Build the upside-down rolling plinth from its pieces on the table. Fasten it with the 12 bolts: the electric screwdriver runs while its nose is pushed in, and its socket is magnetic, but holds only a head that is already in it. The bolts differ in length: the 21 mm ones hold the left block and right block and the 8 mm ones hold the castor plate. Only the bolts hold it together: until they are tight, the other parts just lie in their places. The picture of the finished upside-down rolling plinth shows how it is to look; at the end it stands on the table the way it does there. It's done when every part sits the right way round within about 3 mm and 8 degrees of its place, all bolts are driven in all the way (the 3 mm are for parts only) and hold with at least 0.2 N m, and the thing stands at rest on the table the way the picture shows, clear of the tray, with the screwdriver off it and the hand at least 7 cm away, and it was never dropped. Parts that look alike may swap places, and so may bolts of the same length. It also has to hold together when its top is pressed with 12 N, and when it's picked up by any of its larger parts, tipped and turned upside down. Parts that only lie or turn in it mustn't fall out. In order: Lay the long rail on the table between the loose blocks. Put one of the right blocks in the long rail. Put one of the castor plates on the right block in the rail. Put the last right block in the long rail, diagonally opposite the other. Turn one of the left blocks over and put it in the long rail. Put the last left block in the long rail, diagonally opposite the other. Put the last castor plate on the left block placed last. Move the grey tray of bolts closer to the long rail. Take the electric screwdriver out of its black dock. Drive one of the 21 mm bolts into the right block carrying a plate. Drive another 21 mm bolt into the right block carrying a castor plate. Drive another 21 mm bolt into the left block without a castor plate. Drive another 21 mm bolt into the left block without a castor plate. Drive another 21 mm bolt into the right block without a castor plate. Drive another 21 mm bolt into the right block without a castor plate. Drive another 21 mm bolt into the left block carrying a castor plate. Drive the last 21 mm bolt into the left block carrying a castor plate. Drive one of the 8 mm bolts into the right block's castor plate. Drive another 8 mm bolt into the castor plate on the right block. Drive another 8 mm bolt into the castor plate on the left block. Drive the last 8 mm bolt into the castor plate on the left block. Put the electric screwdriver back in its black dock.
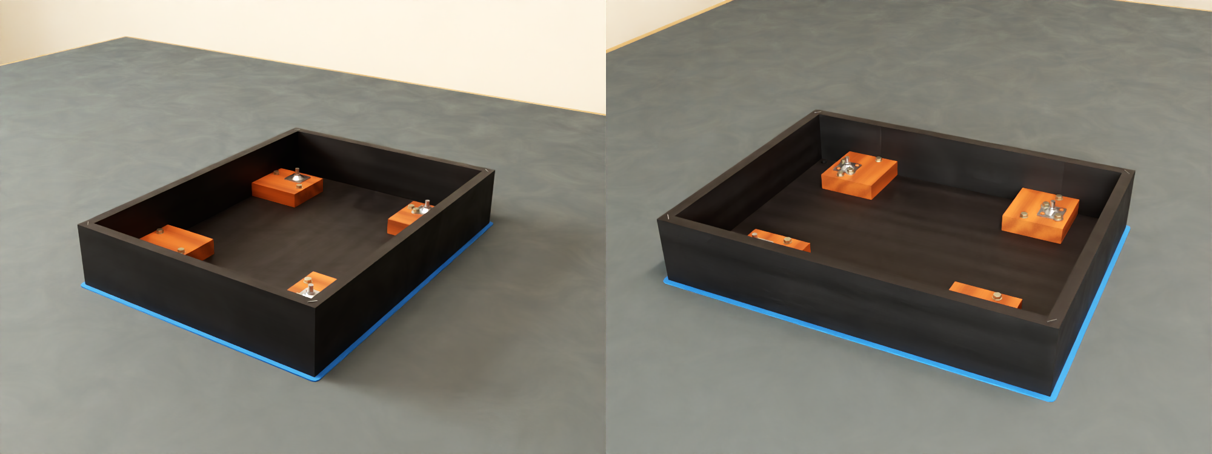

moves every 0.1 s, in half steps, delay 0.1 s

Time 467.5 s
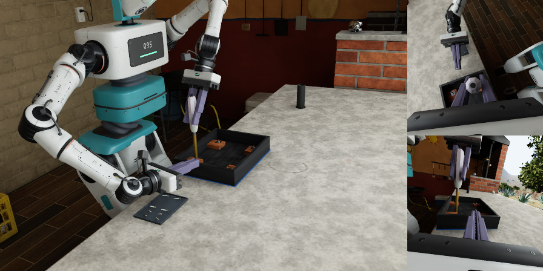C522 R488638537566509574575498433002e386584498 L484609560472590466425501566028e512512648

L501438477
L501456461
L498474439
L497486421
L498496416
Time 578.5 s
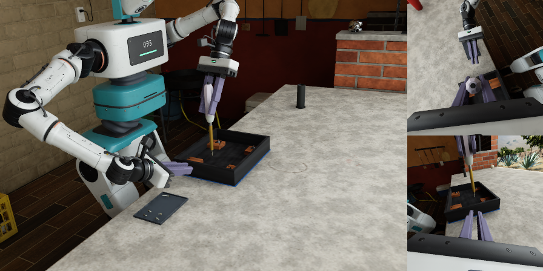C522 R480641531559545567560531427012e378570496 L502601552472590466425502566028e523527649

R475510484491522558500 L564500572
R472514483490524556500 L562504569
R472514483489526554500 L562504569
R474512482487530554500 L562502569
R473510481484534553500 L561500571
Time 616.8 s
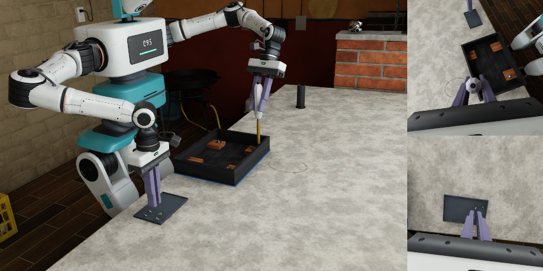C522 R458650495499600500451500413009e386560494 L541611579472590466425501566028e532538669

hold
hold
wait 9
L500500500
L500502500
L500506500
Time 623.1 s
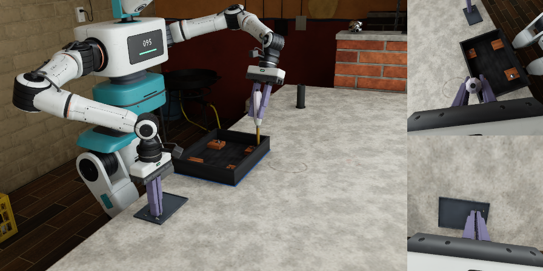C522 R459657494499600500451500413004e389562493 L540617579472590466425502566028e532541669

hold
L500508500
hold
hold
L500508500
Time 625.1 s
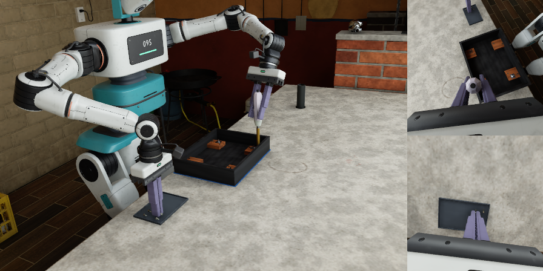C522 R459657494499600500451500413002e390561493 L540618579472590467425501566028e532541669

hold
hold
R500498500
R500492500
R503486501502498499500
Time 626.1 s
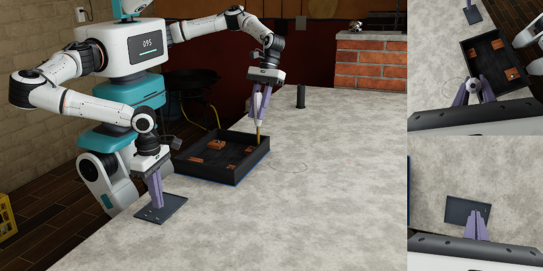C522 R461651497506599508460510409002e385560494 L540618579472590467425501566028e532541669

R524490535520472475500
R526492534521470472500
R524492535520468470500
R524492535518468467500
R525492536517468465500 L500510500
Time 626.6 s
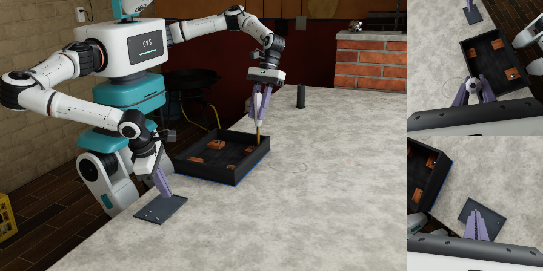C522 R468648507527591531494533406002e379561495 L540618579472590467425501566028e532542669

R524492535516470463500
R523490537515472462500
R523490537512472461500 L498510501
R523488537511474459500
R523486537511476459500
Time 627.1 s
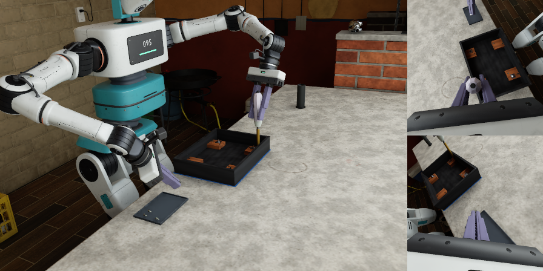C522 R474645517546572552533540415002e376564496 L540618579472590466425501566028e532542669

R524486535510476457500
R523486533508478457500 L500510500
R523486533507482455500
R521488534506484453500 L500510500
R520488532506486453500
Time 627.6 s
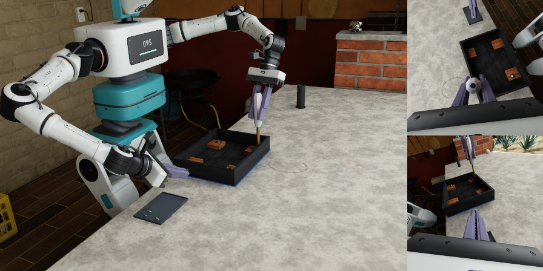C522 R481641527560545566563525426002e378570496 L540619579472590467425501566028e532542669

R522486531506488453500e520532503 L500510500
R522486531505490456500
R519490530503492461500 L500510500
R517494527502494471500
R516496521501496481500 L499510498
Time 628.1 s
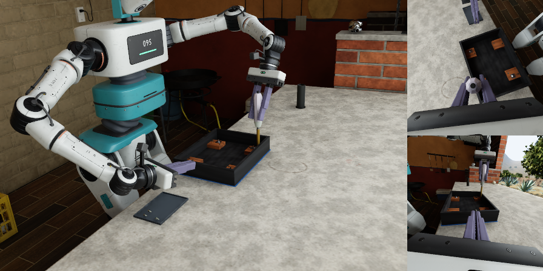C522 R486638535566518573574502433002e384580498 L540619579472590467425501566028e532542669

R512498514500498488500
R508500507
R505500504
hold
hold
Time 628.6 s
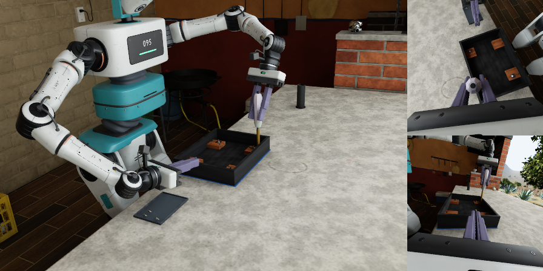C522 R488638537566515574575498434002e385582498 L540619578472590467425501566028e532542668

hold
hold
hold
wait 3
L500506500
L500500500
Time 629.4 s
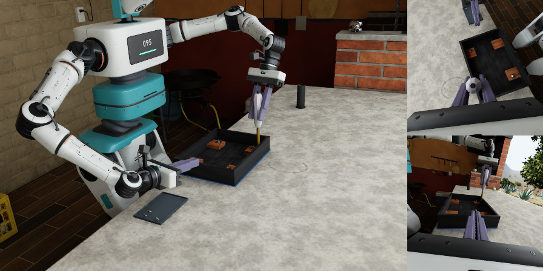C522 R488638537566515574575498434002e385582498 L540619578472590467425501566028e532542668

L500486500
L500468500
R500500500 L501438502
L499426503
L491428496
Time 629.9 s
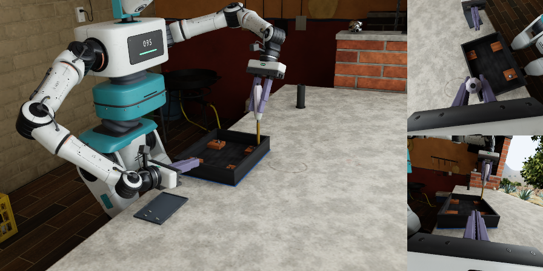C522 R488638537566515574575498434002e385582498 L540607579472590466425501566028e531537670

L479436482
L458454466
L444474454
L431488443e485480458
L422494436
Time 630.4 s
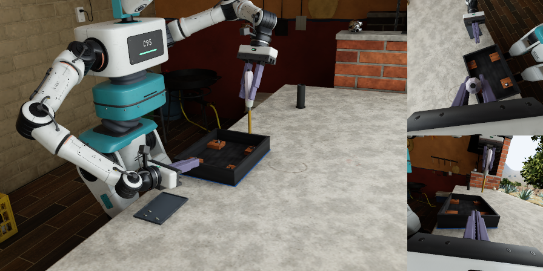C522 R488638537566515574575498434002e385582498 L528597569472590467425501566028e528530663

L421498432
L421496434
L420494435
L420494435
L422496431
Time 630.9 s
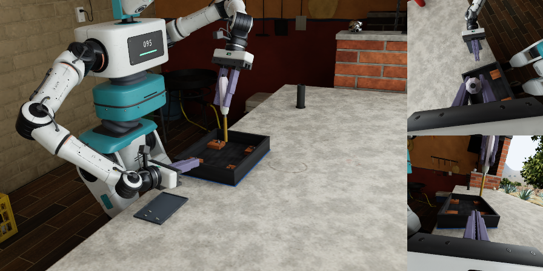C522 R488638537566515574575498434002e385582498 L506596550472590467425501566028e522527646

L425500432
L425500437
L430500445
L446498457
L463500471
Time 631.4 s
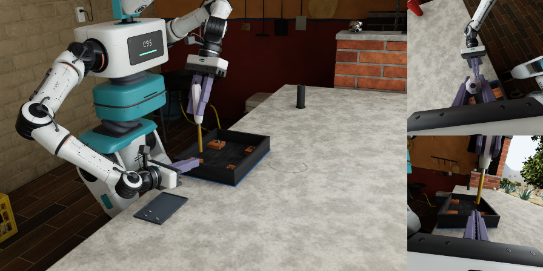C522 R488638537566515574575498434002e385582498 L486597534472590467425501566028e512527630

L482504485
L494504494
hold
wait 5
L500500500
hold
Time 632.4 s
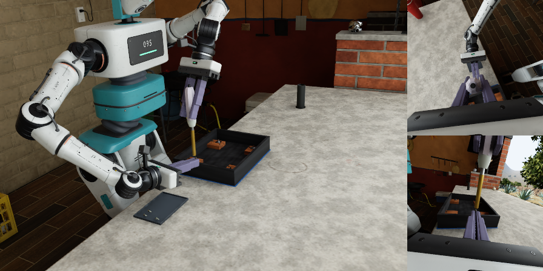C522 R488638537566515574575498434002e385582498 L484598531472590466425501566028e510527628

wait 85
L501498502
L502502503
L503504505
L503506505
L503504505
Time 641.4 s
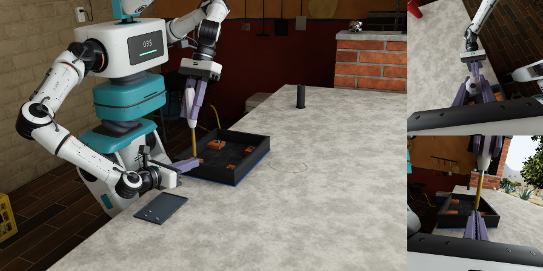C522 R488638537566515574575498434002e385582498 L484599532472590466425501566028e511527629

L504502503
L503500501
hold
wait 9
L500500500
L500502500
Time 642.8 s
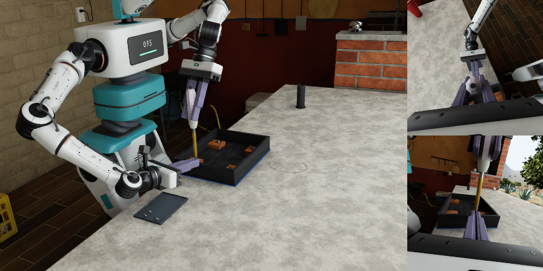C522 R488638537566515574575498434002e385582498 L485599533472590466425501566028e511528629

L502502499
L503504501
L503504501
L502506499
L499508498
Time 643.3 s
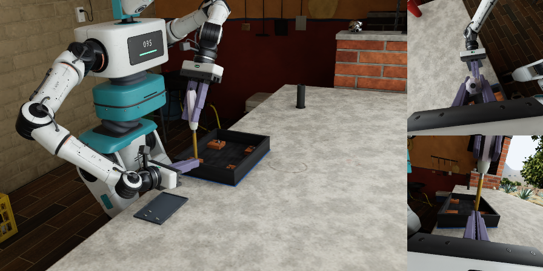C522 R488638537566515574575498434002e385582498 L485600532471590466425501566028e512529629

L499508498
L498508501
L500510500
L499512498
hold
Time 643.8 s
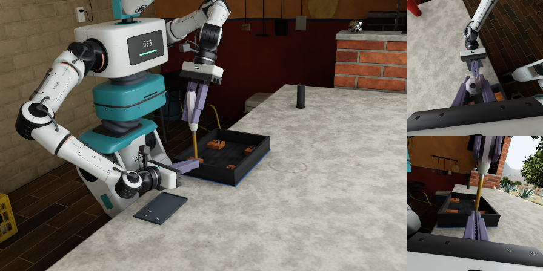C522 R488639537566516573575498433001e385582498 L485601532472590467424501566028e511529628

hold
L500508500
hold
L498502501
L498498501
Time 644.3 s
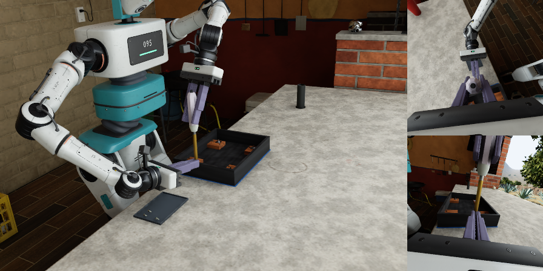C522 R488639537566516574575499433002e385582498 L485601532472590467425501566028e511529628

L498498501
L500498500
hold
hold
L497500499
hold
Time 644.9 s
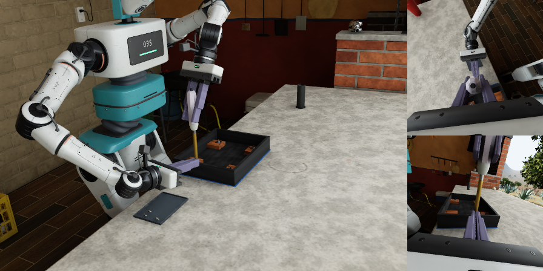C522 R488638537566515574575498434001e385582498 L485601532472590467425501566028e511528628

hold
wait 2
L500500500
R500500500500500500515
R500500500500500500508
hold
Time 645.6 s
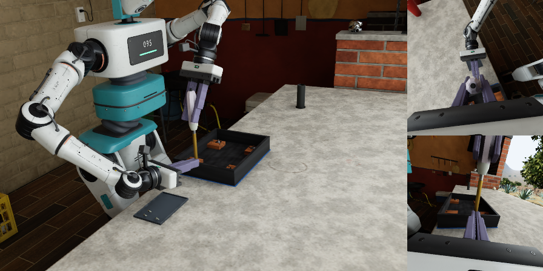C522 R488638537566515574575498434013e385582498 L485601533472590467425501566028e511528628

hold
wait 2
L500498500
hold
L501498502
R496500497 L505496504
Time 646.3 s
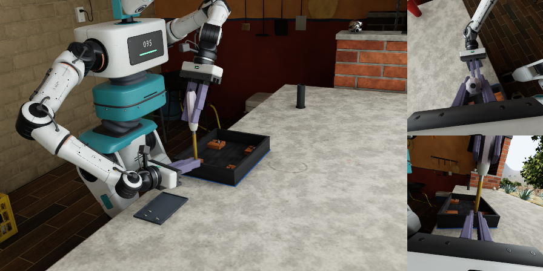C522 R488638537566515574575498434011e385582498 L485601532472590466425501566028e512529629

R493502492497500499500 L512498509
R488502486490498499500 L527500515
R485502481480496497500 L544504521
R480504477470494496500 L561508527
R478506473460490495500 L571514529
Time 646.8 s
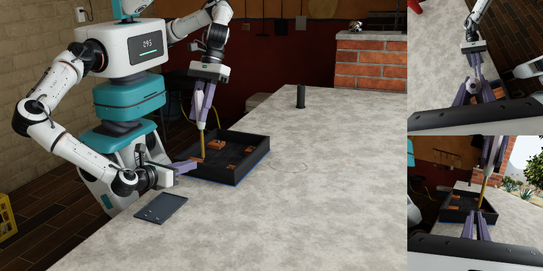C522 R485639533564524573576487437008e382578497 L495602537472590466425501566028e516530634

R478508469452488493500 L576520528
R478512464448484493500 L568524523
R476514465447480495500 L548530516
R474512466445478496500 L527532508
R474512466447476495500 L511530503
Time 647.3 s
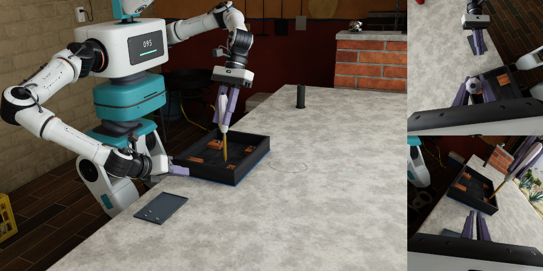C522 R478642523555555563583457465008e376569497 L510610542472590466425501566028e522536638

R473512465449472499500 L503522501
R473512465450470501500 L500514500
R472510463451468502500 L500504500
R470510464454464503500
R472508463455462505500e507486496
